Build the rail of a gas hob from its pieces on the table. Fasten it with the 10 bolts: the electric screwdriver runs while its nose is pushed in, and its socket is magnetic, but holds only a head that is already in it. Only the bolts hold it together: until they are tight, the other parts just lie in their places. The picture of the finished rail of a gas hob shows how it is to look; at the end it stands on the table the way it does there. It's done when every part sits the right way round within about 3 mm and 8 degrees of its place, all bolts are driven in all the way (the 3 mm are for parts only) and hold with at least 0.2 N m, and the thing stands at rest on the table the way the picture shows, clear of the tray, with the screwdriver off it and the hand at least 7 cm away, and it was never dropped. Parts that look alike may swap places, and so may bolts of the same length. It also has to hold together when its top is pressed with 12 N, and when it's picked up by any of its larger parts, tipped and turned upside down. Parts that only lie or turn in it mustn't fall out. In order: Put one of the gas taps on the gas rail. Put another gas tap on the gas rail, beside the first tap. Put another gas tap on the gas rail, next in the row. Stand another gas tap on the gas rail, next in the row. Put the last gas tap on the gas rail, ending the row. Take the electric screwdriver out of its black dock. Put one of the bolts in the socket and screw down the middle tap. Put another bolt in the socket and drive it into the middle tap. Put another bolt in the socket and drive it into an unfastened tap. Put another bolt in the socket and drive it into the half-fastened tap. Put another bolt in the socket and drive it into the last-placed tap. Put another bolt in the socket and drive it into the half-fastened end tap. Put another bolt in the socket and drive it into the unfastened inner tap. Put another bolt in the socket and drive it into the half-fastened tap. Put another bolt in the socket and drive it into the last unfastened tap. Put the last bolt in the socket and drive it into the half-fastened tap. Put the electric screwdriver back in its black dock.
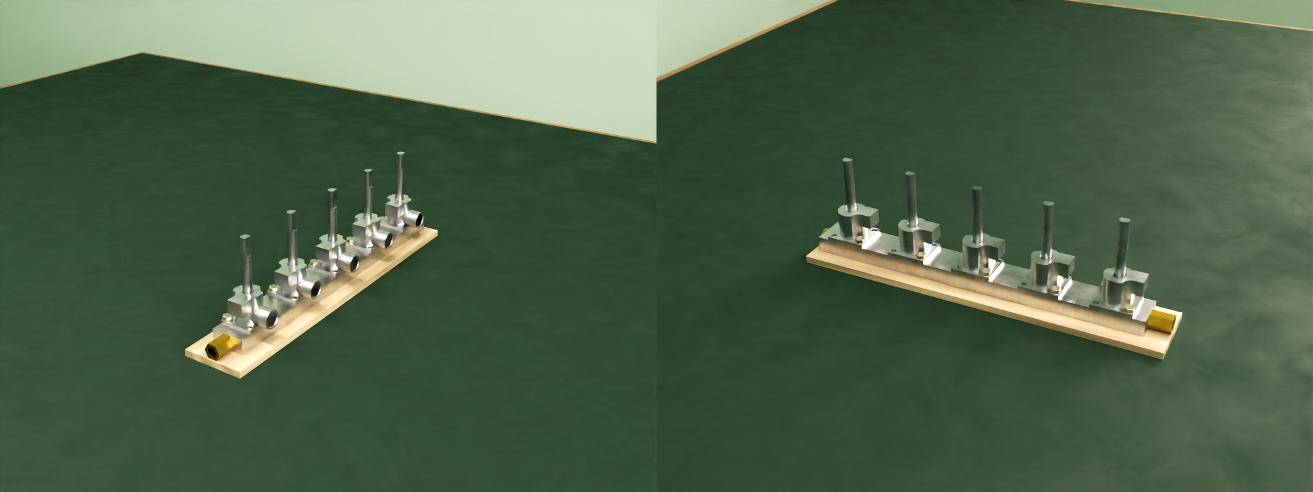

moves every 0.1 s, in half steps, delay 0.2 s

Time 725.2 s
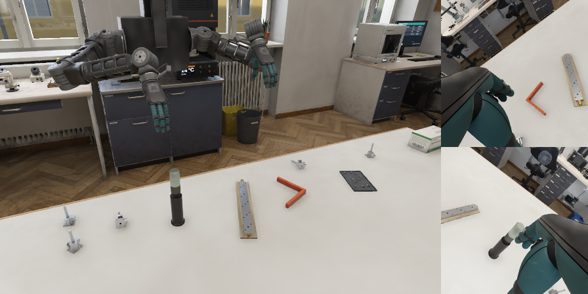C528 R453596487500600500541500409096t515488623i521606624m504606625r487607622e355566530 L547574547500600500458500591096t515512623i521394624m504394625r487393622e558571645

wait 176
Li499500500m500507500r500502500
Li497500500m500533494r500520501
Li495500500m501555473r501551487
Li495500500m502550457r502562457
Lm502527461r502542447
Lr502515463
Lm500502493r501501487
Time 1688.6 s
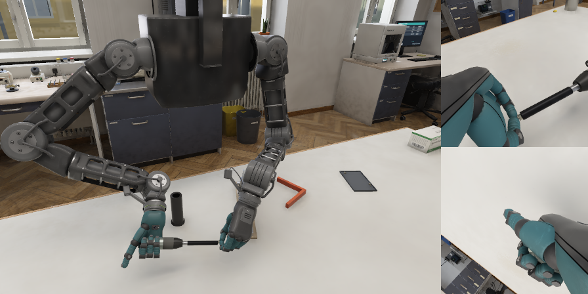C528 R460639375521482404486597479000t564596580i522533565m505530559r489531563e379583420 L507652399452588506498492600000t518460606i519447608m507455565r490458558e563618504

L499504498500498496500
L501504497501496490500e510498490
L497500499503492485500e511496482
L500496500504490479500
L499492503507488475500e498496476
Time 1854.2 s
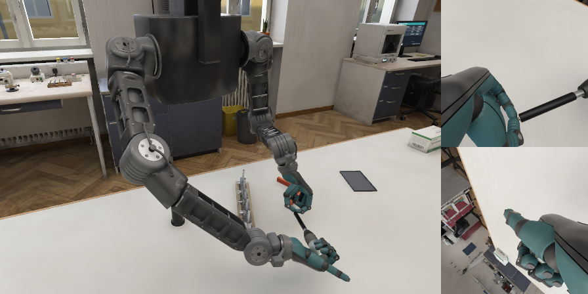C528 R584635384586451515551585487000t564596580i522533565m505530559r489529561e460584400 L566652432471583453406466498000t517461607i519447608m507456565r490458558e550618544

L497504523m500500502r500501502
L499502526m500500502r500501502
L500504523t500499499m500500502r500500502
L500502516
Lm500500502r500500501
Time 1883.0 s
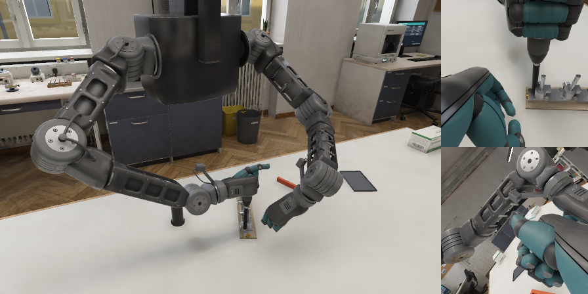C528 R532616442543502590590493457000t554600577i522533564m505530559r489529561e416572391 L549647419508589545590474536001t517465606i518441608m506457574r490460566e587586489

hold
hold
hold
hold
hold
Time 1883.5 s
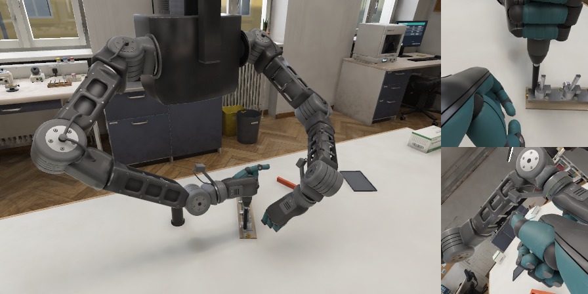C528 R532616442543502590590493457000t554600577i522533564m505530559r489529561e416572392 L549647419508589545590474536001t517465606i518441608m506457574r490460566e587586489

R500508500
hold
hold
R497506499
R497508499
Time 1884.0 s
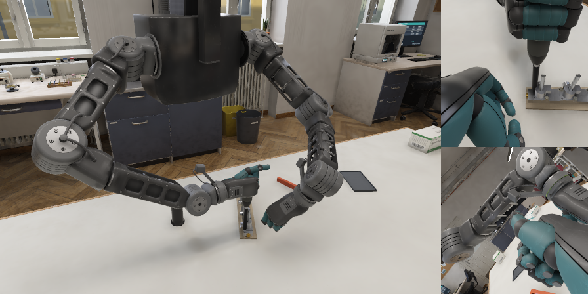C528 R532616442543502590590493457000t554600577i522533564m505530559r489529561e416572392 L549647419508589545590474536001t517465606i518441608m506457574r490460566e587586489

hold
hold
hold
R497508499
hold
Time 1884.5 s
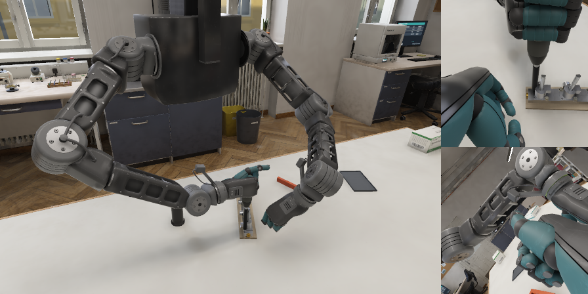C528 R532616442543502590590493457000t554600577i522533564m505530559r489529561e416572392 L549647419508589545590474536001t517465606i518441608m506457574r490460566e587586489

hold
hold
R497508499
Rr499503494
hold
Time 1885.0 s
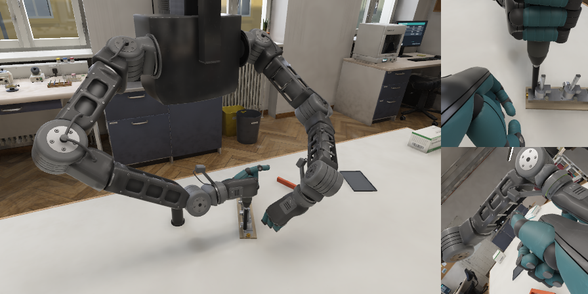C528 R532617442543502590590493457000t554600577i522533564m505530559r489529561e417572392 L549647419508589545590474536001t517465606i518441608m506457574r490460566e587586489

hold
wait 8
R498504501
R498502501
R497498502
R496496500501498502500
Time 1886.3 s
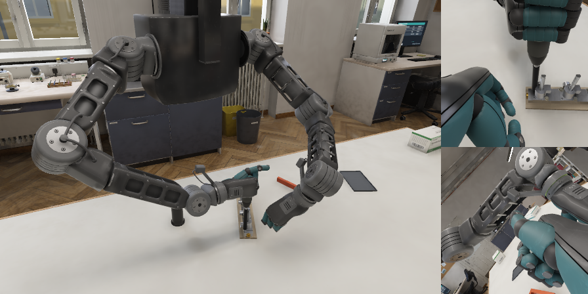C528 R532616442543502590590493457000t554600577i522533564m505530559r489529561e416572392 L549647419508589545590474536001t517465606i518441608m506457574r490460566e587586489

R496494500501496502500
R497492499502496499500
R500492500500496500500
R502494499
hold
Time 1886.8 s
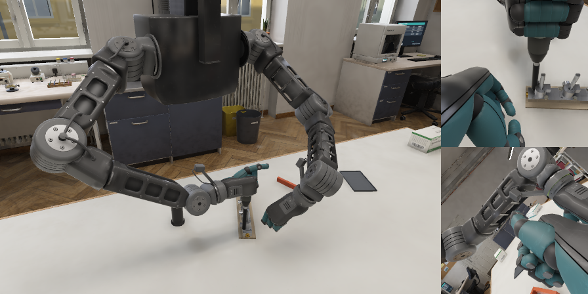C528 R531615442541501591591493459000t554600577i522533564m505530559r489529561e417571391 L549647419508589545590474536001t517465606i518441608m506457574r490460566e587586489

hold
hold
hold
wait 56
R500496500 L503494501t500511500i499489500
R499492498 L504482500t498519503i497480502
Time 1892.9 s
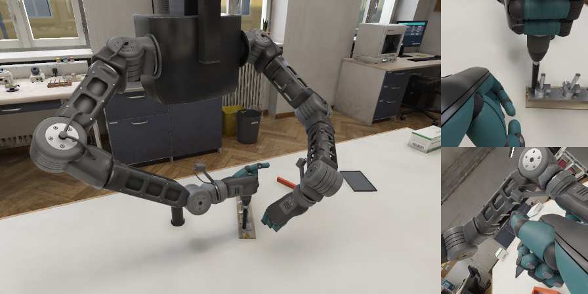C528 R532615442540501592591494460000t554600577i522533564m505530559r489529561e417571391 L549647419508589545590474536001t517465606i518441608m506457574r490460566e587586489

R501484497 L516468507498500501500i498482501
R501472497500502500500 L533454520494500501500t499511501
R497460499499504498500 L553452536489500502500
R491450501 L571458551485500502500
R487444501498504501500 L580462558483500503500e561478590
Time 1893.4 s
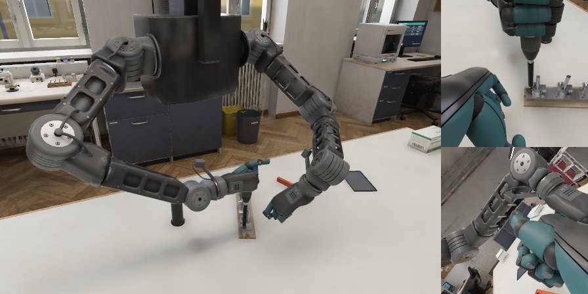C528 R531607442542501591591493458000t554600577i522533564m505530559r489529561e414568390 L558637424507592539590477537031t516485608i516421609m506457574r490460566e595584496

R484442500 L583460560484500505500
R484450500 L583458560484500505500
R487464501 L582460559483500503500
R491478501 L584462558483500503500
L586462557483500503500
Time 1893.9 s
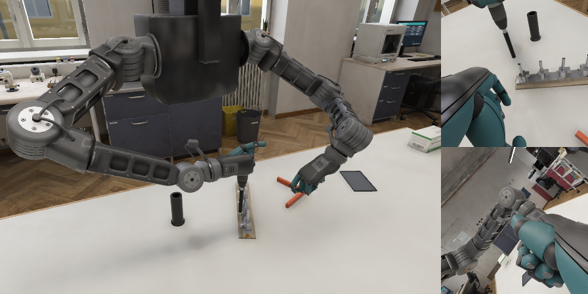C528 R527596442543502590590494457000t554600577i522533564m505530559r489529561e406561391 L577627438504597525591486540032t516485608i516421609m506457574r490460566e608577521

L585462559483500503500
L584462562484500505500
R501500502500500500500 L584464562484500505500
L581464560485500502500
L568468551487500501500
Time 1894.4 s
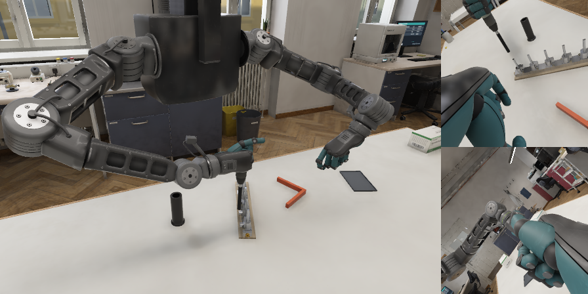C528 R527595442543501590590494457000t554600577i522533564m505530559r489529561e406560391 L602616455501600507591496542032t516485608i516421609m506457574r490460566e613567545

L550478534491500501500e503466537
L530490520494500501500
L513496506498500501500
hold
hold
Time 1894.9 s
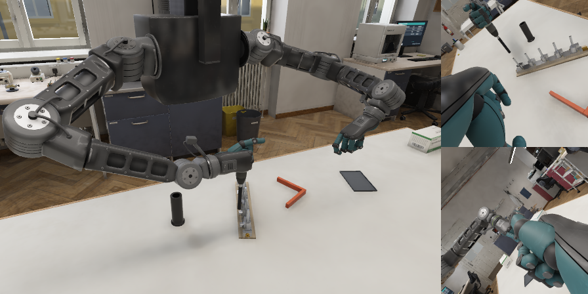C528 R527595442543501590590494457000t554600577i522533564m505530559r489529561e406561391 L612612462500600500591500542032t516485608i516421609m506457574r490460566e614560554

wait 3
L500500500
hold
hold
R499488498
R497474499
R499456498
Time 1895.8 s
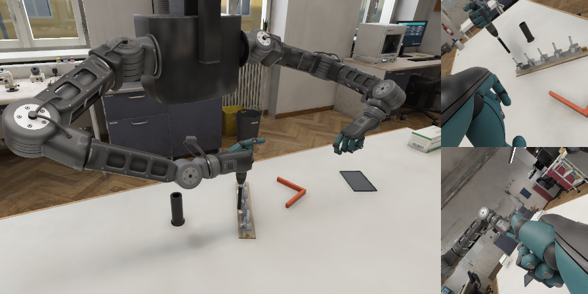C528 R527594442543501590590494457000t554600577i522533564m505530559r489529561e405560391 L612612462500600501591499542032t516485608i516421609m506457574r490460566e614560554

R501440497
R502442496
R502454499
R500474500
R500490500
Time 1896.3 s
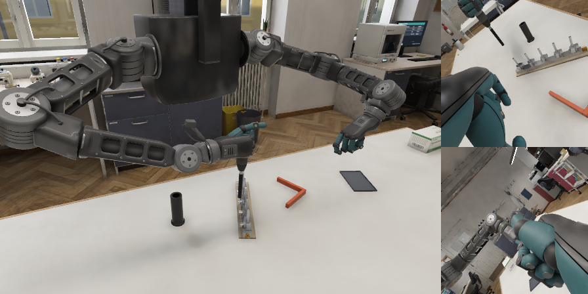C528 R527581441543501590590494457000t554600577i522533564m505530559r489529561e402554390 L612612462500600501591499542032t516485608i516421609m506457574r490460566e614560554

hold
L500500500
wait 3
B498501494
B494501482
B489502467
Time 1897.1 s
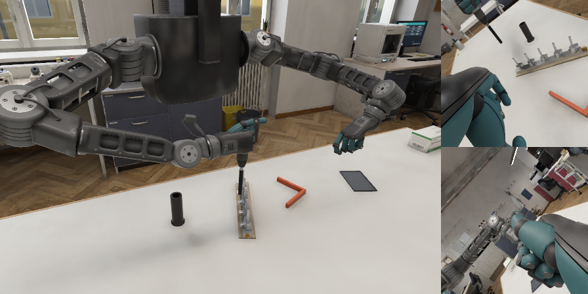C528 R527580441543501590590494457000t554600577i522533564m505530559r489529561e402554391 L612612462500600501591499542032t516485608i516421609m506457574r490460566e614560554

B485503453
B480503442
B477502434
B475501428
B475500426
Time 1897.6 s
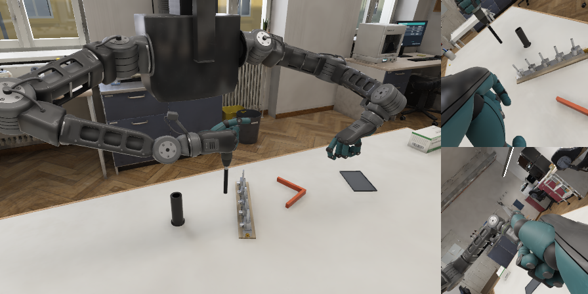C528 R513580442557501582582493443000t554600577i522533564m505530559r489529561e378554415 L600612449500600501596499527032t516485608i516421609m506457574r490460566e617560537

B476499429
B478497434
B480496442
B484497453
B489497466
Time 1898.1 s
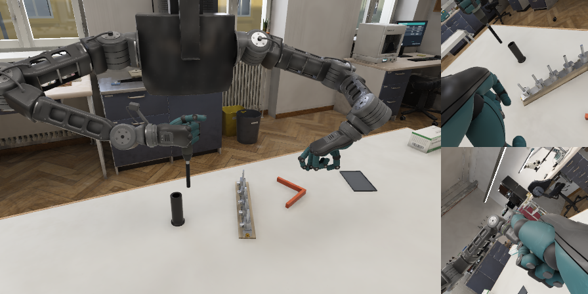C528 R486580448578501563563494422000t554600577i522533564m505530559r489529561e351554455 L571612430501600501600499499032t516485608i516421609m506457574r490460566e613560512

B494498481
hold
R502498499
hold
hold
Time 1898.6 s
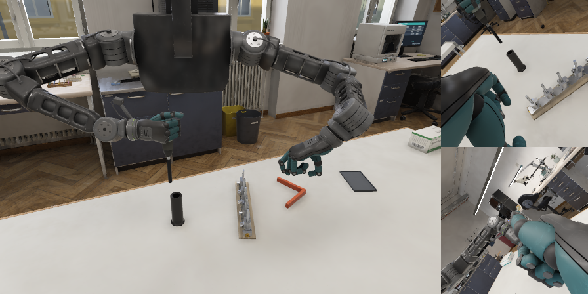C528 R480580450582501557557494418000t554600577i522533564m505530559r489529561e346554467 L563612427501600501600499492032t516485608i516421609m506457574r490460566e610560506

hold
hold
hold
hold
hold
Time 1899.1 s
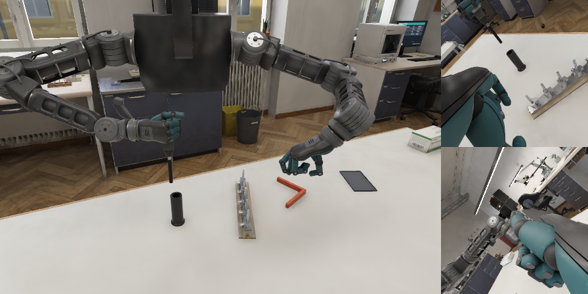C528 R480580450582501558558494418000t554600577i522533564m505530559r489529561e346554467 L564612427501600501600499492032t516485608i516421609m506457574r490460566e610560506

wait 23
R501496497502500499500
R501488495507500496500
R506476490517500490500
R509466483528502484500
R511458480535502480500
R513454479536502479500
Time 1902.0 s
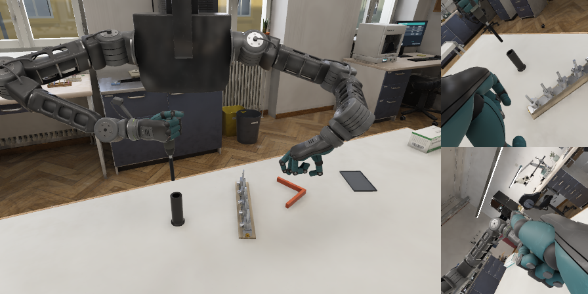C528 R480576449582491557557498418000t554600577i522533564m505530559r489529561e347555466 L564612427501600501600499492032t516485608i516421609m506457574r490460566e610560506

R512454477538502478500
R507456473540502477500
R504458470540500477500
R503460468539500475500
R502464467539502475500
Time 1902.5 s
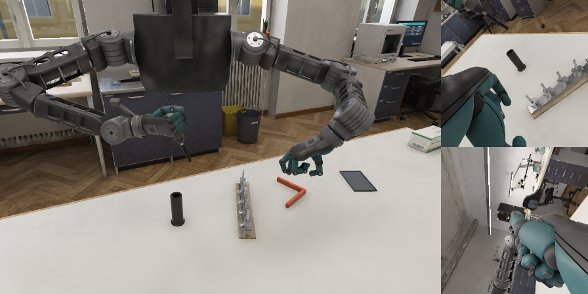C528 R483563442576455546558515420000t554600577i522533564m505530559r489529561e350560463 L564612427501600501600499492032t516485608i516421609m506457574r490460566e610560506

R501466465539502475500
R499466462539502475500
R500468461539502475500
R498474460539502475500e516516491
R490480459539502475500
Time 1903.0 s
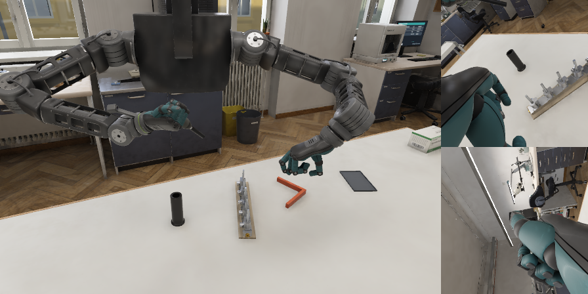C528 R482551430561424521563530428000t554600577i522533564m505530559r489529561e354566462 L564612427501600501600499492032t516485608i516421609m506457574r490460566e610560506

R488482459541502474500
R488484459540502473500
R489486458538502474500
R487488457538502474500
R485494458540502473500
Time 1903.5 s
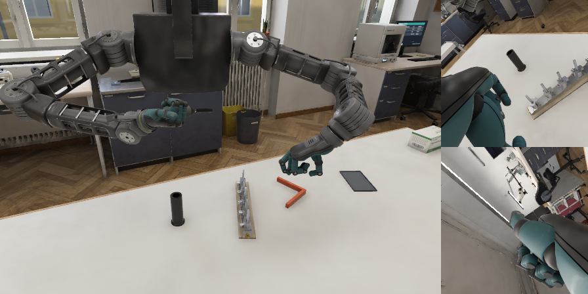C528 R479546419542410494570537438000t554600577i522533564m505530559r489529561e357570460 L564612427501600501600499492032t516485608i516421609m506457574r490460566e610560506

R488502459540502473500
R489508460538502474500e516514495
R486508460538502474500
R483510459540502473500
R484512461540502473500
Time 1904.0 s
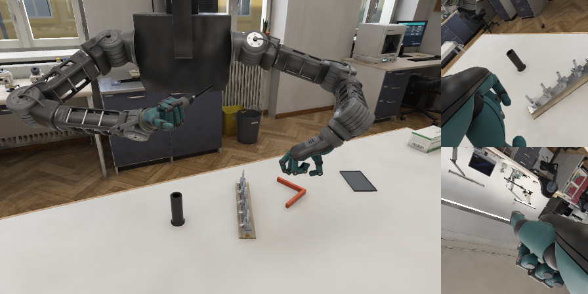C528 R474546406519410461578538450000t554600577i522533564m505530559r489529561e361575460 L564612427501600501600499492032t516485608i516421609m506457574r490460566e610560506

R484516465540504473500
R482524469540504473500
R484530472540504473500
R484532472538504474500
R486534471538504474500e511510498
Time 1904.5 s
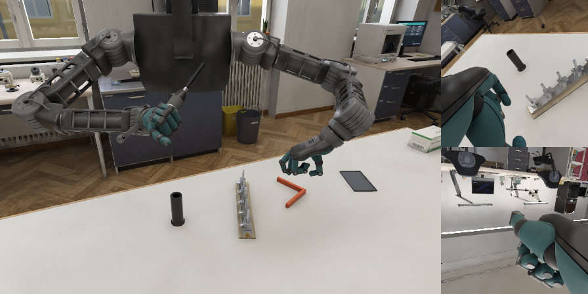C528 R469552396496427432586532461000t554600577i522533564m505530559r489529561e364579460 L564612427501600501600499492032t516485608i516421609m506457574r490460566e610560506

R486538469539504471500
R487540473539504471500
R488540479540506473500
R491542484540506473500
R494544490540506473500
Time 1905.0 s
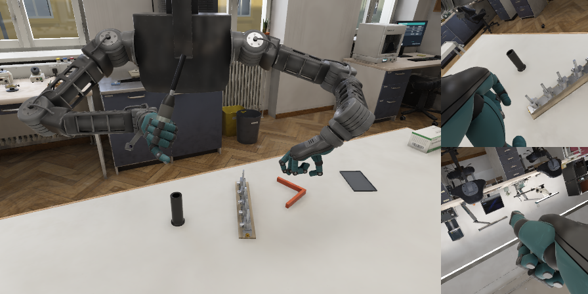C528 R464565387476462411592520467000t554600577i522533564m505530559r489529561e367583461 L564612427501600501600499492032t516485608i516421609m506457574r490460566e610560506

R492546491538506474500e507508500
R493548492538504474500
R494546494540506473500
R498548501541506474500
R502548508539506475500
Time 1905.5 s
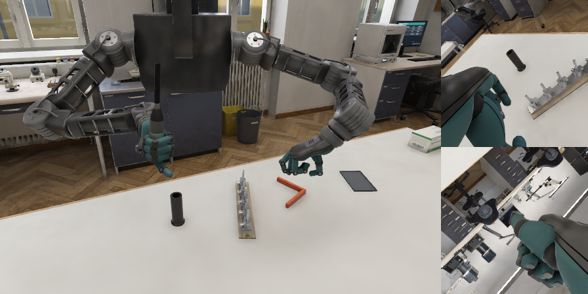C528 R462578384467497406594510467000t554600577i522533564m505530559r489529561e369586462 L564612427501600501600499492032t516485608i516421609m506457574r490460566e610560506

R505548516539506475500
R507546519541506474500
R507548519541506474500
R505548520539506475500
R504546523539506475500
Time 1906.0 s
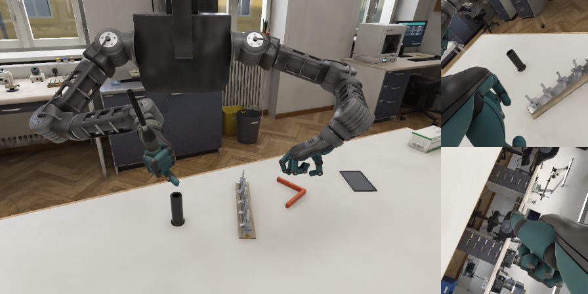C528 R463593388466539414593500464000t554600577i522533564m505530559r489529561e372591464 L564612427501600501600499492032t516485608i516421609m506457574r490460566e610560506

R506542527540506477500
R509540532540506477500
R510536533540506477500e502508508
R512534537540506477500
R510532538540506477500
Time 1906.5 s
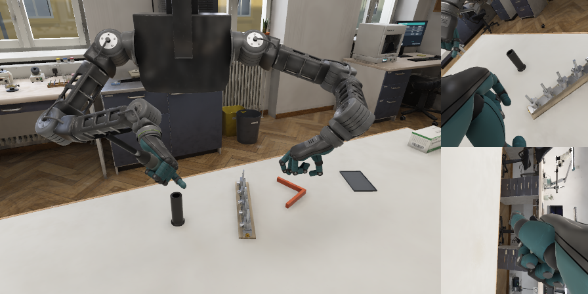C528 R465606396475573436590494457000t554600577i522533564m505530559r489529561e373594467 L564612427501600501600499492032t516485608i516421609m506457574r490460566e610560506

R511532540540506477500
R512528541541506479500
R513520543541504479500
R516514544541504479500
R517510546541504479500
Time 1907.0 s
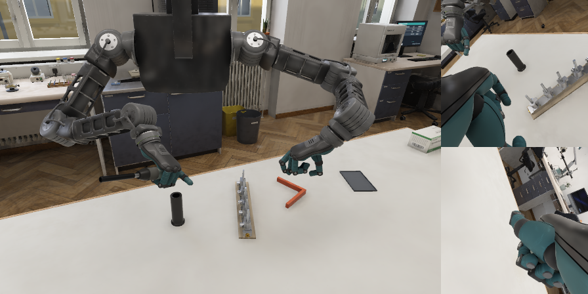C528 R469616408490595470586492449000t554600577i522533564m505530559r489529561e373597471 L564612427501600501600499492032t516485608i516421609m506457574r490460566e610560506

R520508546541502479500
R520506546541502479500
R516502548541502479500
R512494549541502479500
R510490550539500480500
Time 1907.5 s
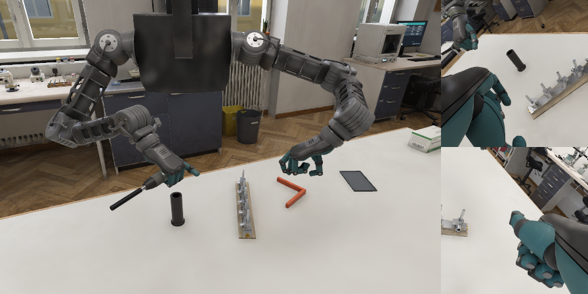C528 R475619424513599512583496444000t554600577i522533564m505530559r489529561e374601475 L564612427501600501600499492032t516485608i516421609m506457574r490460566e610560506

R511486551539500480500
R510482550541500479500
R508480546541498479500
R504476544540496477500
R498470540538496478500
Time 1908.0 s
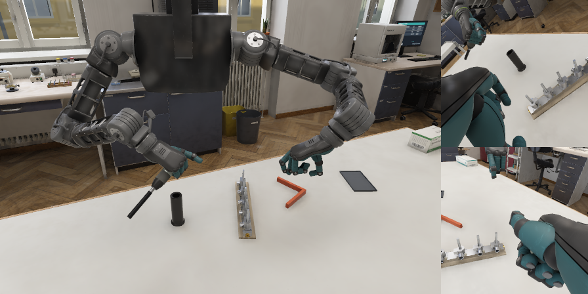C528 R478615438530585543582500443000t554600577i522533564m505530559r489529561e374604481 L564612427501600501600499492032t516485608i516421609m506457574r490460566e610560506

R492464539538496478500
R490460538540494477500
R488460539540494477500
R487460538537494476500
R481460534536492475500
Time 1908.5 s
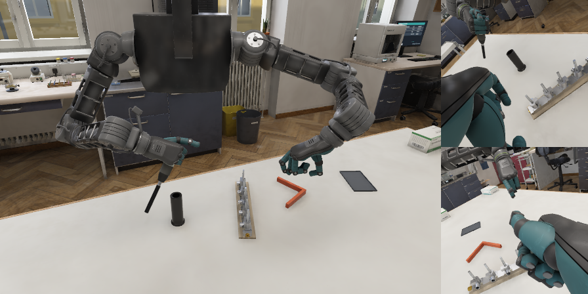C528 R477604451544551574585502448000t554600577i522533564m505530559r489529561e374606488 L564612427501600501600499492032t516485608i516421609m506457574r490460566e610560506

R473458529536490475500
R470456524536490475500
R467456523533490474500
R473462520526492478500
R478472515519494485500
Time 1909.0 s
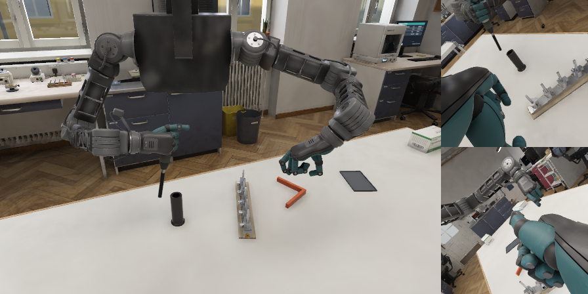C528 R470591459546513588589497454000t554600577i522533564m505530559r489529561e373609497 L564612427501600501600499492032t516485608i516421609m506457574r490460566e610560506

R488484507511496491500
hold
R500498500
hold
hold
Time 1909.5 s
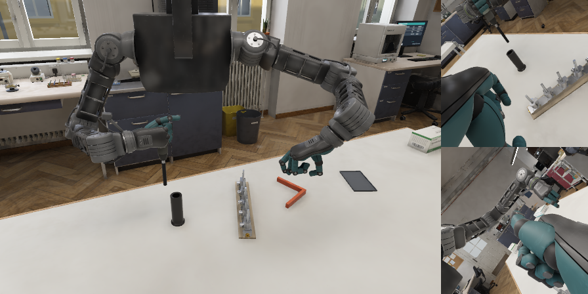C528 R467586462544500590590494456000t554600577i522533564m505530559r489529561e374610500 L564612427501600501600499492032t516485608i516421609m506457574r490460566e610560506

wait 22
R503500498
R511502496
R522502490
R532502479
R536504475
R534508478
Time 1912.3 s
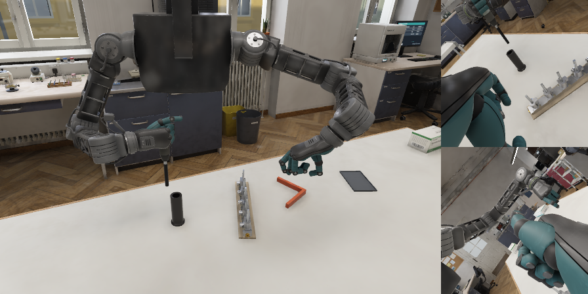C528 R471587459543500590590494457000t554600577i522533564m505530559r489529561e377611497 L564612427501600501600499492032t516485608i516421609m506457574r490460566e610560506

R525514488
R511522496
R503524501
R498522501
R498518501
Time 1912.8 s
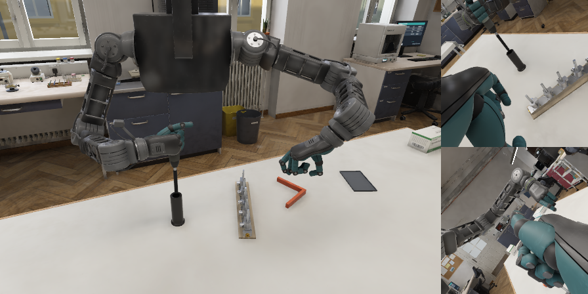C528 R477591456543500590590494457000t554600577i522533564m505530559r489529561e382612494 L564612427501600501600499492032t516485608i516421609m506457574r490460566e610560506

R499514498
R499508498
hold
hold
R500500500
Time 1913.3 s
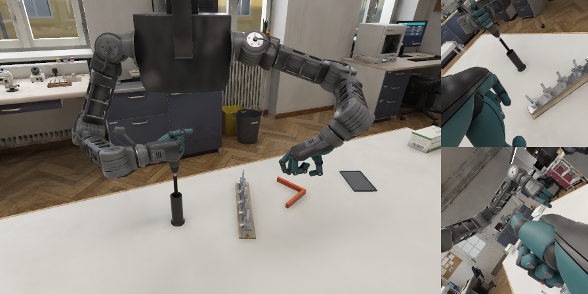C528 R477595456544500590590494457000t554600577i522533564m505530559r489529561e382612495 L564612427501600501600499492032t516485608i516421609m506457574r490460566e610560506

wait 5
R500500500
R500508500
R500520500
R500534500
R500544500
R500552500
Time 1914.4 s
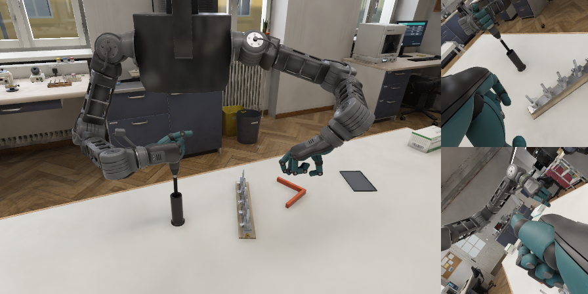C528 R477598456544500590590494456000t554600577i522533564m505530559r489529561e382613496 L564612427501600501600499492032t516485608i516421609m506457574r490460566e610560506

R500554500
R503552501
R503546501
R500536500
R500526500
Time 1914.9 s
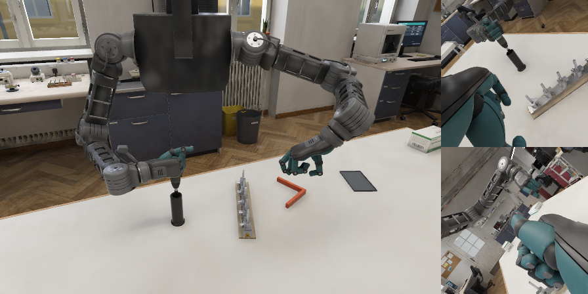C528 R477612457544500590590494457000t554600577i522533564m505530559r489529561e384614498 L564612427501600501600499492032t516485608i516421609m506457574r490460566e610560506

R499514498
R499508498
hold
hold
hold
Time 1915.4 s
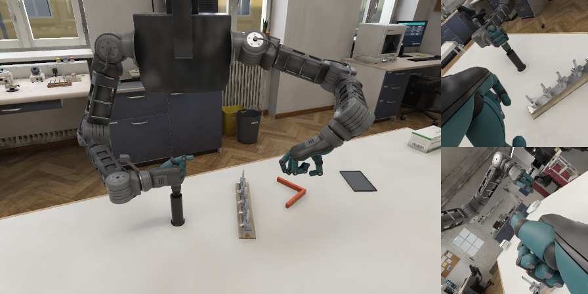C528 R477617456544500590590494457000t554600577i522533564m505530559r489529561e385614498 L564612427501600501600499492032t516485608i516421609m506457574r490460566e610560506

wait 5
R500500500
R500502500
R500504500
R500504500
R500506500
R500506500
